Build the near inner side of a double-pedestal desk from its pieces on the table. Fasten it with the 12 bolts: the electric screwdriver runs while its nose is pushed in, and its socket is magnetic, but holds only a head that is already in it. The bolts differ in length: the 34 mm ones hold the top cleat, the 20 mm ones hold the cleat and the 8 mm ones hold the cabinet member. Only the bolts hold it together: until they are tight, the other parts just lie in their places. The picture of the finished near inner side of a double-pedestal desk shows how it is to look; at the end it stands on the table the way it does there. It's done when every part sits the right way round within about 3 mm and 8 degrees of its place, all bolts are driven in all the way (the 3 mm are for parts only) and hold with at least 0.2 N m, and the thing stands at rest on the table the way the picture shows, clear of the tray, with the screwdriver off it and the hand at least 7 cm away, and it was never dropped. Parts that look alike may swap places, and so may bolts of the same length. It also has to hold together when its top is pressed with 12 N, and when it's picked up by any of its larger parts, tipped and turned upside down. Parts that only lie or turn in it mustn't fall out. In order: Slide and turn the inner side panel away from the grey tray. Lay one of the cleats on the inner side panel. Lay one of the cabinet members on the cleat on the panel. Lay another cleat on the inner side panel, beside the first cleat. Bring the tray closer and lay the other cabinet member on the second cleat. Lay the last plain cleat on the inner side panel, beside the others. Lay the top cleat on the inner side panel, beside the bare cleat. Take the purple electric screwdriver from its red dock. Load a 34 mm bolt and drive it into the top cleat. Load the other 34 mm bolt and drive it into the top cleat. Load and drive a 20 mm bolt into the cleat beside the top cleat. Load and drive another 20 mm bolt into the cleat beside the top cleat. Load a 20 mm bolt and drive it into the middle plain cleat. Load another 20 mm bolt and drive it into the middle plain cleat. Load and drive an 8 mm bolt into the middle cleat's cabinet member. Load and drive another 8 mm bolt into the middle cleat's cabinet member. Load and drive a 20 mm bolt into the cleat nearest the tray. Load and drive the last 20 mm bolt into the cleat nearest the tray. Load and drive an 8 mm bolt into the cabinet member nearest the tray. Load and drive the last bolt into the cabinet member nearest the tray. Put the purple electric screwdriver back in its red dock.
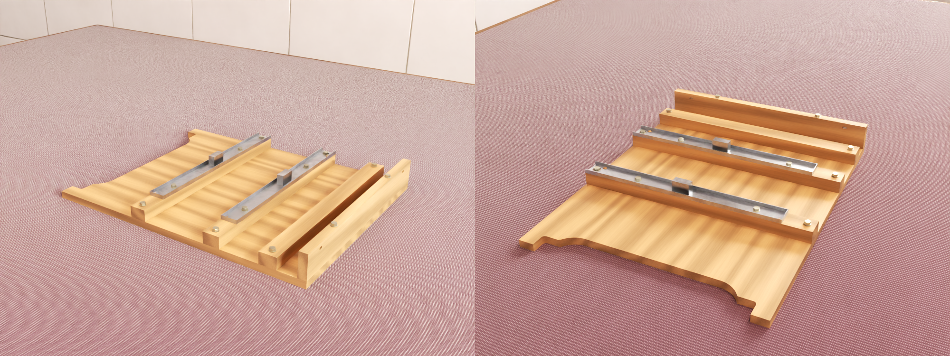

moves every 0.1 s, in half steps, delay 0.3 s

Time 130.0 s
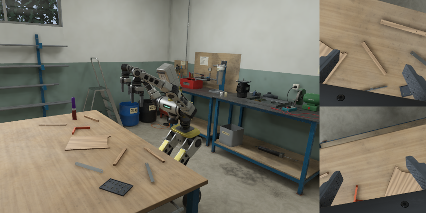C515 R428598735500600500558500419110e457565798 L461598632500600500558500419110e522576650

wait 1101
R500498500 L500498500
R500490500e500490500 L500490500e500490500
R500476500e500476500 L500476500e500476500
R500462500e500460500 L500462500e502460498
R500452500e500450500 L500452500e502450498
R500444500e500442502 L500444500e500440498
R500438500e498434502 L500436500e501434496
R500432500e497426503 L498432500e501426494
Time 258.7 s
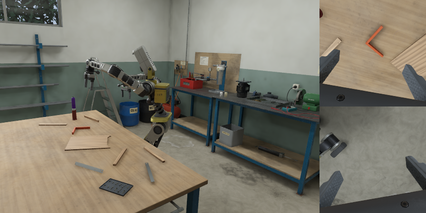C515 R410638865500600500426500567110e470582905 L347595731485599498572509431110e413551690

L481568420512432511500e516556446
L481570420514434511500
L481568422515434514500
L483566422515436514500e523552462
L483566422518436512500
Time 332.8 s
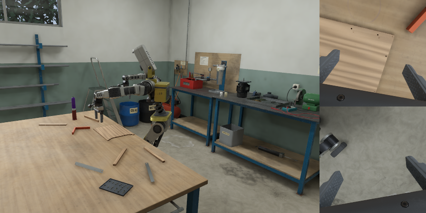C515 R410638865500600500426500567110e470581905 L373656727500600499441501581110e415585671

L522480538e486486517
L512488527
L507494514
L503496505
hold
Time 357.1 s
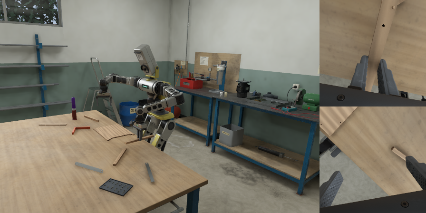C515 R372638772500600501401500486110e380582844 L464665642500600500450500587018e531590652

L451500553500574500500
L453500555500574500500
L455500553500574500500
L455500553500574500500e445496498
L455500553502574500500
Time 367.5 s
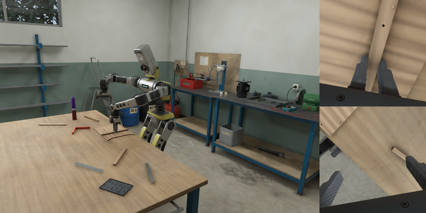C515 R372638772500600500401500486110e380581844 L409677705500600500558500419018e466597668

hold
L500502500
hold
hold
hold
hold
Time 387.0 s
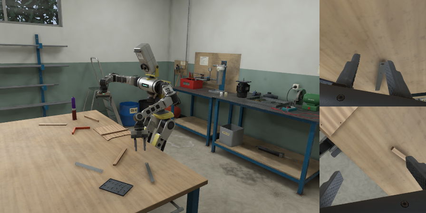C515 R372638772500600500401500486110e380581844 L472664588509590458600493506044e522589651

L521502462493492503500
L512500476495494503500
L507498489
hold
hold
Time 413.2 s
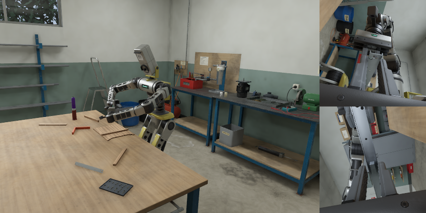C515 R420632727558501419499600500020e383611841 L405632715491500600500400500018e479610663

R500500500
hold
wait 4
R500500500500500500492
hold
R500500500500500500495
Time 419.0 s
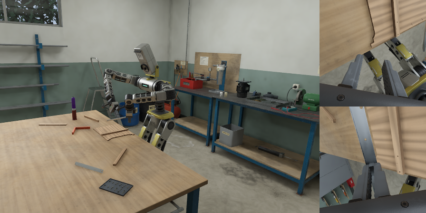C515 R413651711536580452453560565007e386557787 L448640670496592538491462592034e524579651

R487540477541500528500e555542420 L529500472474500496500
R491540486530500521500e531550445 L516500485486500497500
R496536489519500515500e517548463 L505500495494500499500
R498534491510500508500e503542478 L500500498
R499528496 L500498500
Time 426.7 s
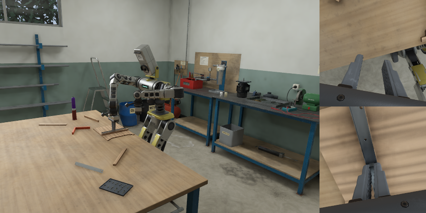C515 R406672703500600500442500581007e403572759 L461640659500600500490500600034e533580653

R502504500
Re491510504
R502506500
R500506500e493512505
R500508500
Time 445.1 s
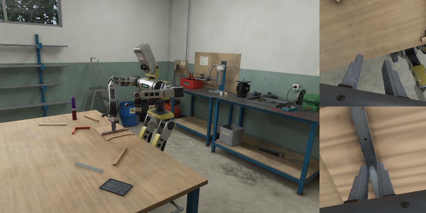C515 R407673702500600500442500581016e397577762 L461640658500600500488500599034e533578653

R488454526 L473526428488454506500
R483456541 L469530419487450505500
R477464556 L468532415486448507504
R467472573 L466534414486446509500
R460480585 L464534414487446511500
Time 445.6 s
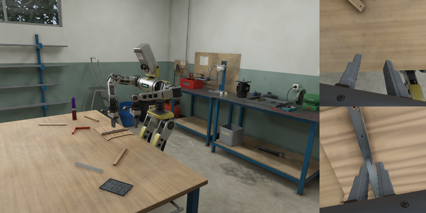C515 R405663707500600500442500581016e393569768 L456646644498600492458506591039e527578652

R459484591e459482589 L462534414487446513500
R459486593e455500599 L462534412486446515500e447512498
R459486593e457512607 L464534414486448515500
R459486593e468512608 L465532418486450515504
R458488595e475518611 L471532428489454514500
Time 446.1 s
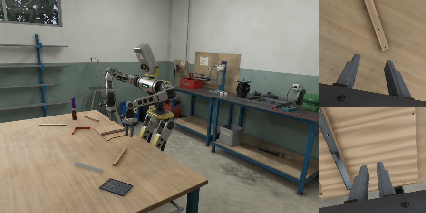C515 R396657725500600500442500581016e385562784 L447654624497598481423510563043e517581650

R457486593e485518611 L477524439491462514497
R459488591e493524611 L483516457492472510500
R459488589 L488512471494482507500
R462490580e510520592 L489504483497490505500
R469492567502500500500e512528576 L497502493
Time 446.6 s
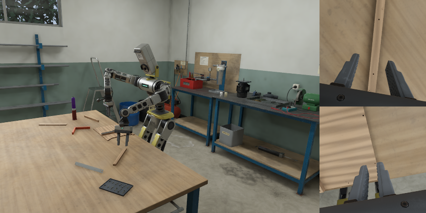C515 R384653753500600500442500581016e376567821 L439663602495595469402502521044e501587651

R478494550
R487496532
R492498517
hold
hold
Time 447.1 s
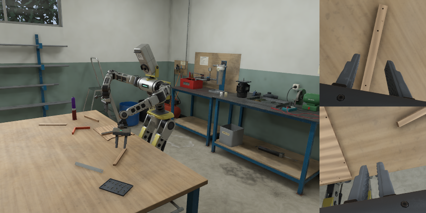C515 R376650770500600500442500581016e379572839 L438664599495594467401500514044e499588651

hold
hold
hold
hold
hold
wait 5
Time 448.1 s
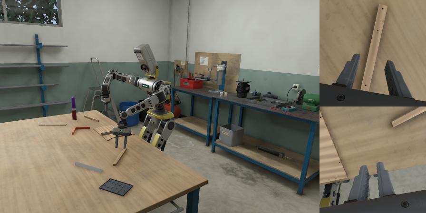C515 R375650772500600500442500581016e379572840 L438664599495594467401500515044e499588651

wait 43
L498504500500500500503
L498510500
L498520500500500500492
L500532500
L500540500
L500542500500500500492
L500538502
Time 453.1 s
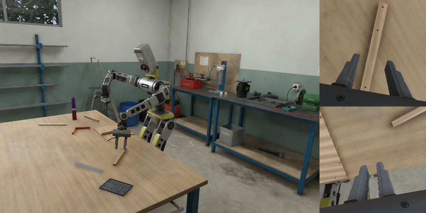C515 R375650772500600500442500581016e379572840 L437667599495594467401500514039e499589652

L500532502
L500522500
L500512500
L500506500
hold
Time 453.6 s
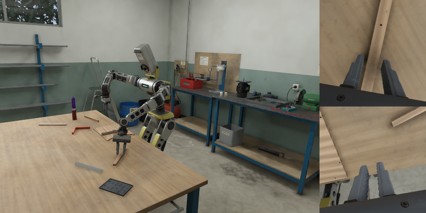C515 R375650772500600500442500581016e379572840 L437677600495594467401500514031e495595653

hold
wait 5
L500500500500500500492
hold
L500500500500500500492
hold
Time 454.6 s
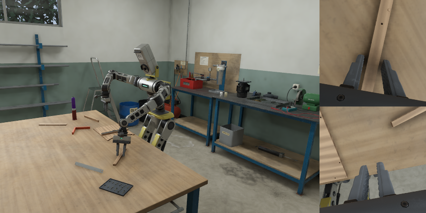C515 R375650772500600500442500581016e379572840 L437678600495594467401500514024e495595653

L500500500500500500492
hold
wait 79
L500496500
L500490498
L500480498
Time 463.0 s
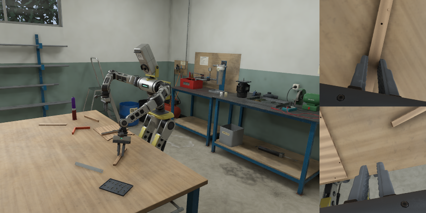C515 R375650772500600500442500581016e379572840 L437678600495594467401500514018e495595653

L500468502500502498500
L498458508501506496500
L496448518501514494500
L491444529502524490500
L487448538504536484500
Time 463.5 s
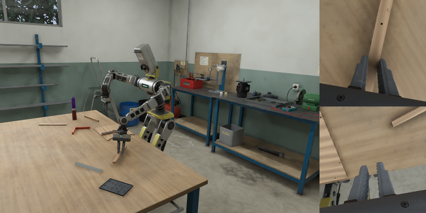C515 R375650772500600500442500581016e379572840 L437673600495594467401500516018e496593652

L483454549507548479500
L480460563507558477500e491470502
Re500504502 L476464570510564476500
L475464574510566476500e483476504
L473464576512568476500
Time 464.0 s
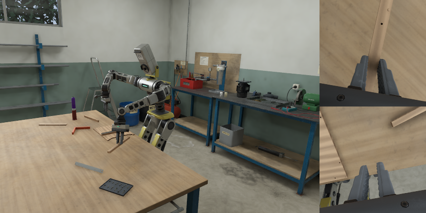C515 R375650772500600500442500581016e380573840 L433658611498596472415513551018e499584652

L475476576512568476500
L472476578513568478500
L474486580513570480500
L471492582514570483500
L471494582514570483500
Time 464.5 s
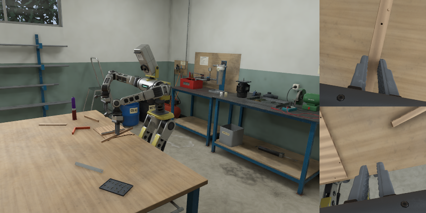C515 R375650772500600500442500581016e380573840 L427651629504598480460520589018e495579653

L474498580516570483500
L476500581518568486500
L475502583517568487500
L473502584517570489500e459500517
L473502584519570490500
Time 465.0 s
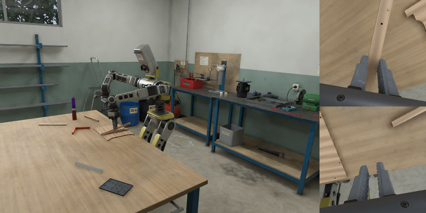C515 R375650772500600500442500581016e380573840 L419649653510599490531506595018e484578657

L473502584521570490500
L473502582520570492500
L472498578522568495500
L472500578522568495500
L472506580523570497500
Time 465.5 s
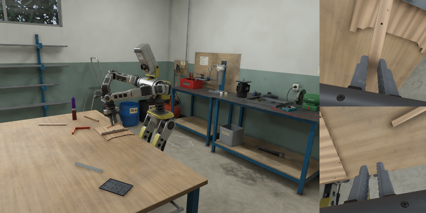C515 R375650772500600501442499581016e379572840 L412649676516599499582488556018e473580662

L471512582523570499500
L474520580525568499500
L476526579525568499500
L475530576526568502500
L474532572526568504500
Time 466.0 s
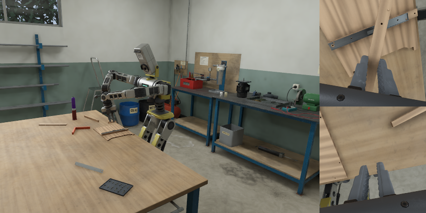C515 R375650772500600501442500581016e379572840 L405652697521597508598480492018e461585671

L476534569525566506500
L479536565525560506500
L482536553521550505500
L485536540516540504500
L488536526511526505500
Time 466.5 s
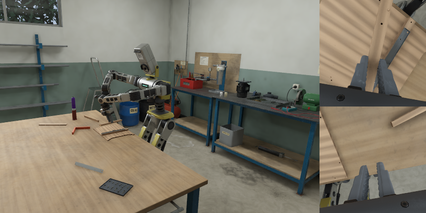C515 R375650772500600500442500581016e379572840 L398661717526595517575491434018e451595684

L492536517507516504500
L497532505
L500524500
L500516500
L500512500
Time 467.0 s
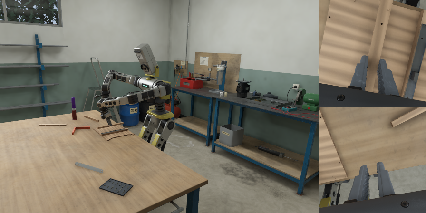C515 R375650772500600500442500581016e379572840 L396669723528594520558500419018e448600692

hold
hold
hold
hold
hold
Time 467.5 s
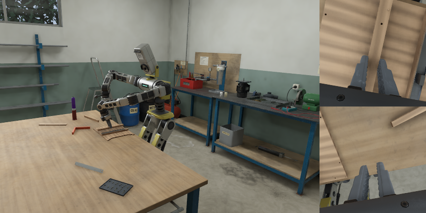C515 R375650772500600500442500581016e379572840 L396673723528594520558500419018e448603693

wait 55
L500502500
L500506502
L500510502
L500510502
L500510500
L500508500
hold
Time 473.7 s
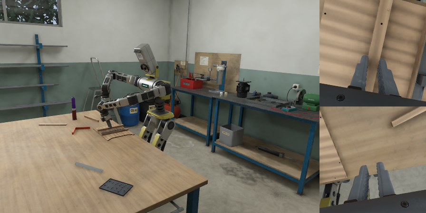C515 R375650772500600500442500581016e379572840 L396674723528594520558500419018e448603694

L500504500
hold
L500504500
L500504500
L500504500
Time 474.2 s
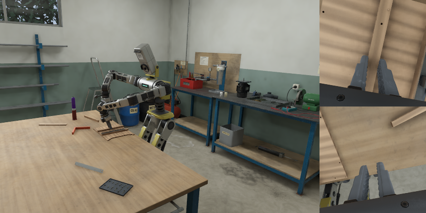C515 R375650772500600500442500581016e379572840 L396676723528594520558500419018e448604694

L500506500
L500508500
L500510500
L500512500
L500514500
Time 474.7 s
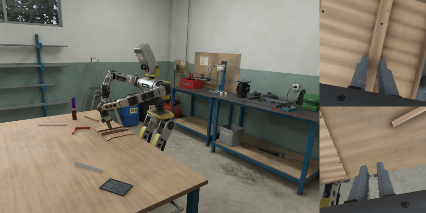C515 R376650772500600500442500581016e379572840 L396676723528594520558500419018e447605695

L500516500
L498502500
hold
hold
L500502500
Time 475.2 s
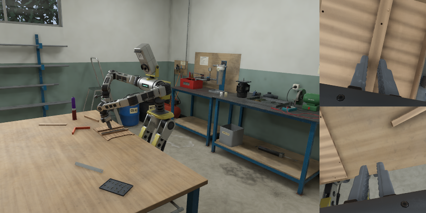C515 R376650772500600500442500581016e379572840 L396676724528594520558500419018e447605695

hold
hold
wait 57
L500502502500500500515
L500500502500500500509
hold
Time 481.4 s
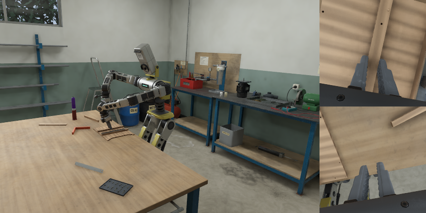C515 R375650772500600500442500581016e379572840 L396676724528594520558500419018e447605695

hold
hold
hold
hold
hold
hold
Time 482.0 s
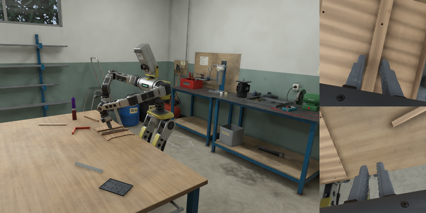C515 R375650772500600500442500581016e379572840 L396676724528594520558500419027e447605695

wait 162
L500492500
L500482500
L502470498
L508460494498500502500
L514452485
L524452477497500503500
L537458463497500505500
L548464449494500507500
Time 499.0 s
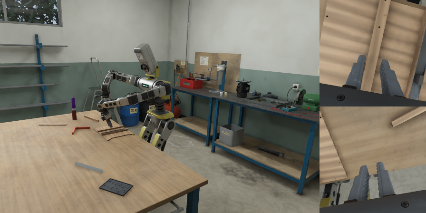C515 R375650772500600500442500581016e379572840 L396670723527594519558500419027e448601691

L559474439494498507500
L566480435492498508500
L572484428492498508500
L570484426492498510500
L570486424492498510500
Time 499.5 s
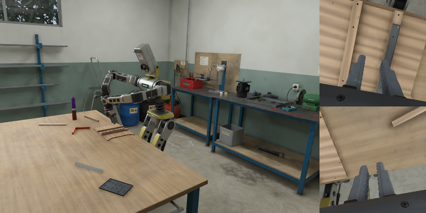C515 R375650772500600500442500581016e379572840 L407660712522596515559500419027e459594674

L572486426492498508500
L572486426492498508500
L570486427492498508500e598480467
Re500500500 L567484429492498508500
L564486432494500509500e596486483
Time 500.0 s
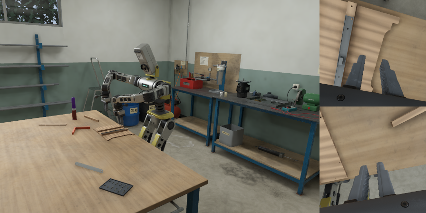C515 R375650772500600500442500581016e379572840 L428655691511599507561499421027e488588654

L556488441494500507500
L543484452494498507500
L532492468495498503500
L519494480498500502500
hold
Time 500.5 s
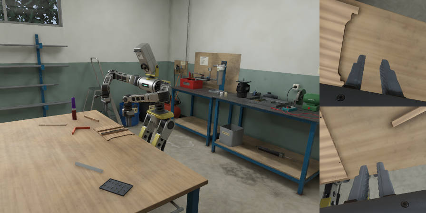C515 R376650772500600500442500581016e379571840 L444651673502600501562500421027e512584650

L502498498
hold
hold
hold
hold
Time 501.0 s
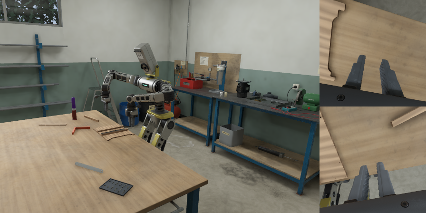C515 R375650772500600500442500581016e379571840 L448650670501600500562499421027e516584650

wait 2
R500500502 B500500497
R501500506500502500500 L495500503 B499500492
R499500514500504500500 L487500505500504500500 B498500485
R500500520500504500500 L480500508500506500500 B497500477
R501500525500506500500 L477500511500506500500 B496500470
R500500527500506500500 L477500513500506500500 B495500464
R503500525500506500500 L478500514500506502500 B495500458
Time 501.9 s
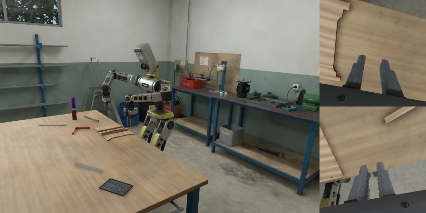C515 R376650779500600501447500585016e383572847 L442650673501600500557499418027e509584650

R503502525500506500500 L479500512500506502500 B494500451
R503502523500506500500 L479500512500506500500 B493501445
R505500524500506500500 L482500514500506500500 B492501440
R506498520500506500500 L484500515500506500500 B492501435
R506500518 L487500513500504500500 B492500431
